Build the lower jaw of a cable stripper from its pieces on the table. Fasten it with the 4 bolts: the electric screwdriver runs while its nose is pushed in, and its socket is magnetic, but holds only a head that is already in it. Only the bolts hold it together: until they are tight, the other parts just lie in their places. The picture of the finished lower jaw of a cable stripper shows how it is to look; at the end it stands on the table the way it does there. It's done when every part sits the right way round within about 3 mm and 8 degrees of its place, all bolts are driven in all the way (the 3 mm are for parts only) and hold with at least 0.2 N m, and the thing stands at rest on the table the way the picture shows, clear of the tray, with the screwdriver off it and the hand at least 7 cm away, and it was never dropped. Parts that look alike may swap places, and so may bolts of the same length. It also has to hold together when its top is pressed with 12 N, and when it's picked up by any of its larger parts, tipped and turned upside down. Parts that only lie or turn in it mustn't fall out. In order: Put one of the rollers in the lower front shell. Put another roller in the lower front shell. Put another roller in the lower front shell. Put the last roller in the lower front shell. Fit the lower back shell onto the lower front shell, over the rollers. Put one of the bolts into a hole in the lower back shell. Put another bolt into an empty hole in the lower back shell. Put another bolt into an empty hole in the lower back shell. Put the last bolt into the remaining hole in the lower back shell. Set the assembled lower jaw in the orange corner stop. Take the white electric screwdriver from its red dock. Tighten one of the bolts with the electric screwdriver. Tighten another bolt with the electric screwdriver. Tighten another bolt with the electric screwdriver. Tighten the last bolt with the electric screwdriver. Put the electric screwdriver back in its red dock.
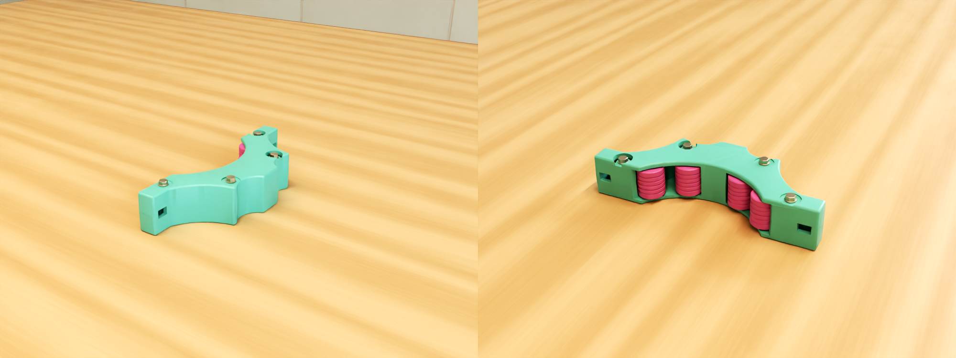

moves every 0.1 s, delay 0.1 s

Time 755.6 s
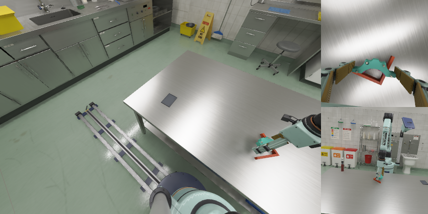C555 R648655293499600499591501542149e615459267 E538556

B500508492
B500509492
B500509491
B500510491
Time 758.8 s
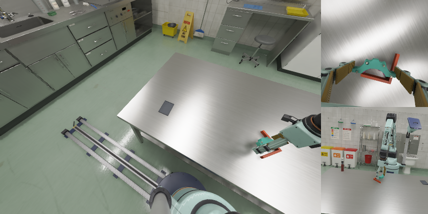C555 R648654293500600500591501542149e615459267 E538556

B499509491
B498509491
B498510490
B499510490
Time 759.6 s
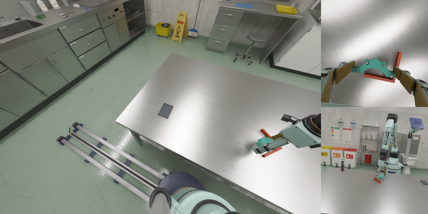C555 R648655293500600500591501542149e615459267 E538556

B498509491
B498508492
B498507493
B499506494
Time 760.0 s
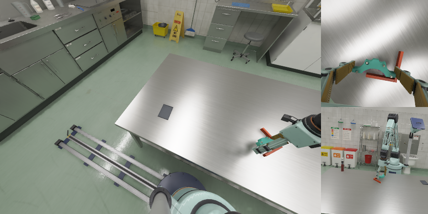C555 R648655293499600499591501542149e615459267 E538556

B499505495
B499504496
B499503497
hold
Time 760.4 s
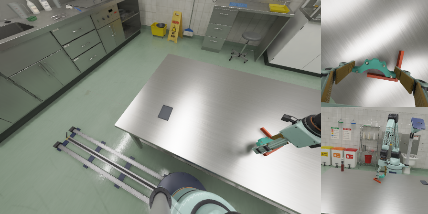C555 R648655293500600499591501542149e615459267 E538556

hold
B500502498
B499505495
B498507493
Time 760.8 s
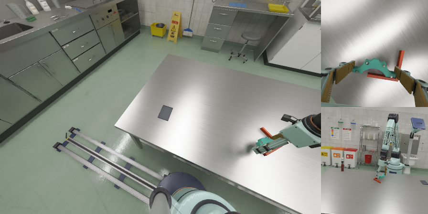C555 R648655293499600499591501542149e615459267 E538556

B498508492
B498508493
B499506495
hold
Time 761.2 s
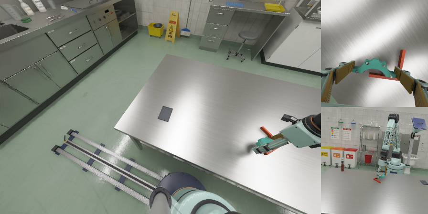C555 R648654293499600499591501542149e615459267 E538556

hold
hold
hold
hold
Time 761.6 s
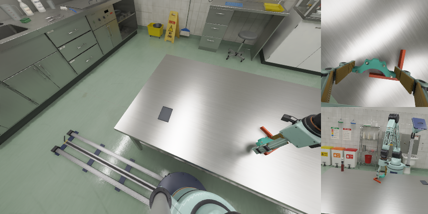C555 R648655293500600499591501542149e615459267 E538556

hold
hold
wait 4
E498500
E484500
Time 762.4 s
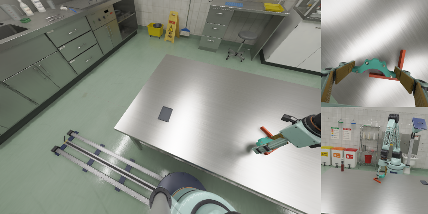C555 R648655293500600499591501542149e615459267 E538556

E458500
E425500
E393500
E368500
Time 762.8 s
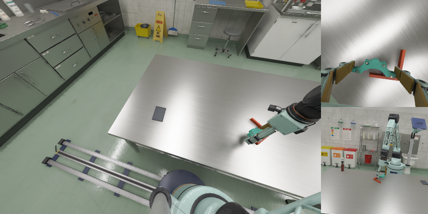C555 R638655314500600499584501555149e609459284 E530556

E354501
E351501
E361501
E383500
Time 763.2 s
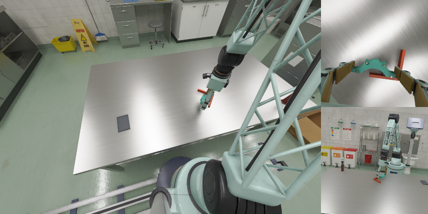C555 R569654378500600499539501592149e563459337 E496556

E415500
E450500
hold
hold
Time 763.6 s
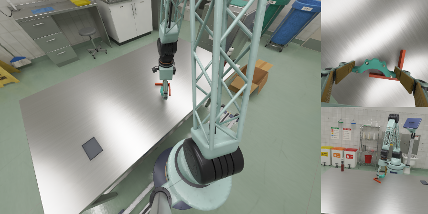C555 R503654395500600499497501600149e515459354 E472556

hold
hold
hold
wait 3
R500501500
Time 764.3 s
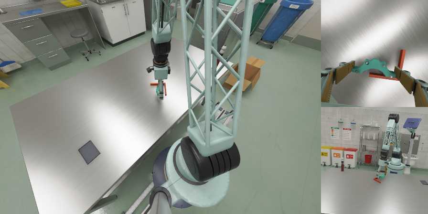C555 R499654395501600499494501600149e511459355 E470556

R500503501
hold
hold
hold
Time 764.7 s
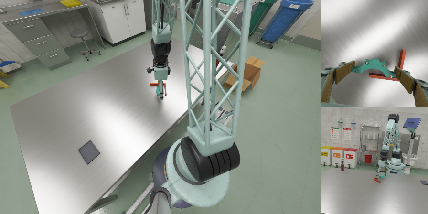C556 R499655395501600499494501600149e511460356 E470556

hold
hold
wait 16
R501500500
R502501500
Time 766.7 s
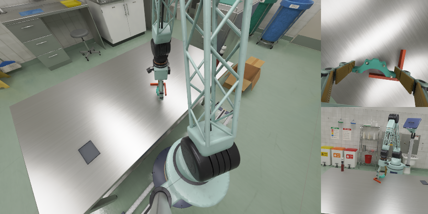C555 R499655395501600499494501600149e511460356 E470556

R504502500
R504503500
R504503499
R504503499
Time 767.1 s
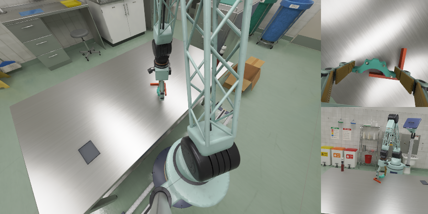C555 R500656395500600499494501600149e511460357 E470556

R503503500
R502504500
R502505500
R502505500
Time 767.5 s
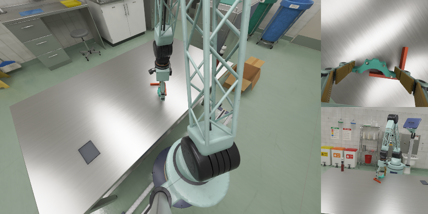C555 R501658395500600499494501600149e512461358 E470556

R501505500
R501504500
R501504500
R502504500
